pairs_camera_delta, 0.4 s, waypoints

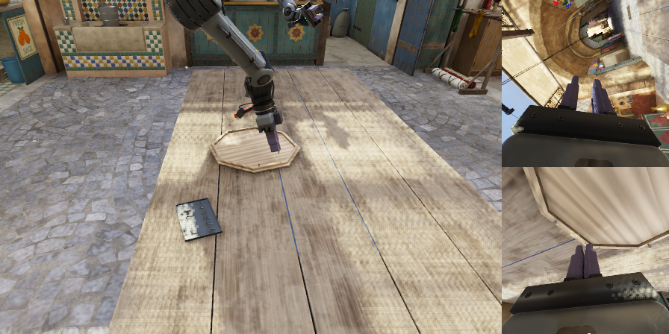R 80 -65 1077, 28 88 39, 23 -46 86, 6. L 262 -614 1309, 5 35 -94, 59 74 31, 27. Base. Camera 595, 1 -84 -54

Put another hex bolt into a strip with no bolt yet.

R: position x=+31 y=-3 z=+21 rotation rx=+3.0 ry=+12.3 rz=-2.5 grip=-6 | L: position x=+0 y=+0 z=+0 | base forward=+0 left=+0 turn_left=+0.0
